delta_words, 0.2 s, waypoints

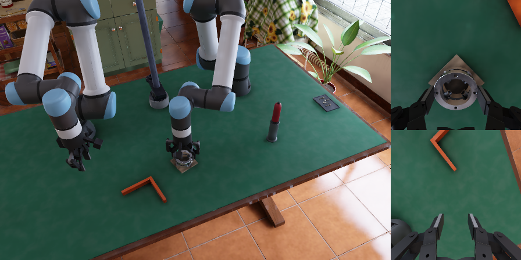R -431 863 724, 1 100 0, -13 0 -99, 46. L -86 1022 872, -1 100 1, -99 -1 13, 74. Camera 1825, -3 71 71, 100 4 0

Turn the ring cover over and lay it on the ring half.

R right 0 L away 1 tipaway 0 close 12
